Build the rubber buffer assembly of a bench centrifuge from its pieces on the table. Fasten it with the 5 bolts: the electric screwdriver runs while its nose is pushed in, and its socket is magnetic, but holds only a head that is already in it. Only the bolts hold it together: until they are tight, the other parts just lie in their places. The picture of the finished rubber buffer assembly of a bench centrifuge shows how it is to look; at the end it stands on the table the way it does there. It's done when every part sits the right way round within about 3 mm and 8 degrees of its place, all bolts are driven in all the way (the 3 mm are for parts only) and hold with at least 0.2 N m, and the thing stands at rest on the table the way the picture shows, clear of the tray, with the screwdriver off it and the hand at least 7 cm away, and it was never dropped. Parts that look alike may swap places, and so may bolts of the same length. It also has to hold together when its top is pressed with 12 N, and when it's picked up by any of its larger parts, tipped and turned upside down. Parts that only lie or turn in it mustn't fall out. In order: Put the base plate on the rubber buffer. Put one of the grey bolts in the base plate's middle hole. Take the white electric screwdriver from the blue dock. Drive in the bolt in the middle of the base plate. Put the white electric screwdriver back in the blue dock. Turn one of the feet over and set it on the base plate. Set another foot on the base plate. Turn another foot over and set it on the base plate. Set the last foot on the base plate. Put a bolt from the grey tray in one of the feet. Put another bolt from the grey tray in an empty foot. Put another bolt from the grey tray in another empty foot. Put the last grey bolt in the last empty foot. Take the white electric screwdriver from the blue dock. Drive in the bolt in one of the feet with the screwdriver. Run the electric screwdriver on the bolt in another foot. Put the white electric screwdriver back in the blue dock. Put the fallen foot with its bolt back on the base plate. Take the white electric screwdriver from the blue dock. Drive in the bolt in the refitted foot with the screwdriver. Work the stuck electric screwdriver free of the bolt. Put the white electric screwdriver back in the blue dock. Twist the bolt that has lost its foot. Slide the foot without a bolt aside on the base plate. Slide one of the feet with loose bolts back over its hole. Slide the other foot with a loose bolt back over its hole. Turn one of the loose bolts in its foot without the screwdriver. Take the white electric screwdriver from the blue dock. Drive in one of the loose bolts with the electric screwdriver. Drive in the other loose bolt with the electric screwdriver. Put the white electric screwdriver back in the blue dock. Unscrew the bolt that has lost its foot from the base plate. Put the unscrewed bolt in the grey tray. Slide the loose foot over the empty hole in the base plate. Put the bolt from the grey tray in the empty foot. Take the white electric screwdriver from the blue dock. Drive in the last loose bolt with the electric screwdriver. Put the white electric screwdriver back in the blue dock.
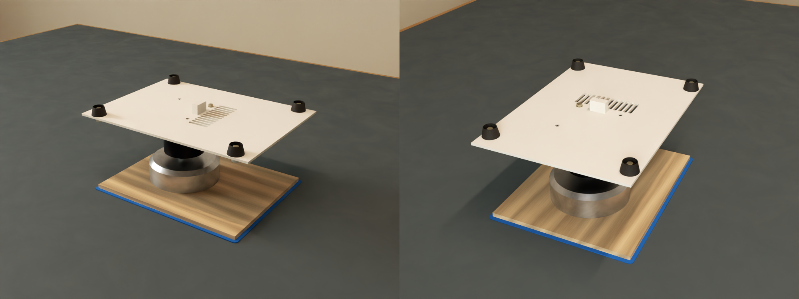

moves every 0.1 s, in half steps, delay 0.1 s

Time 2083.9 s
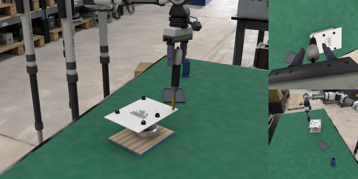C524 R533603531497599490434491425060e459552586

hold
hold
hold
hold
hold
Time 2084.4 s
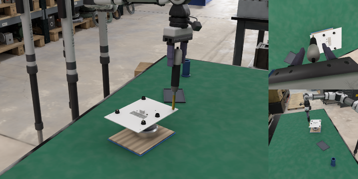C524 R533603531497599490434491425060e459552586

hold
hold
hold
hold
hold
hold
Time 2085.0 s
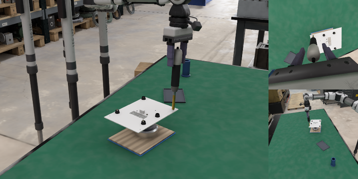C524 R533603531497599490434491425060e459552586

hold
hold
hold
hold
hold
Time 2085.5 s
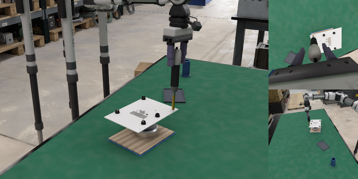C524 R533603531497599490434491425060e459552586

hold
hold
hold
hold
hold
hold
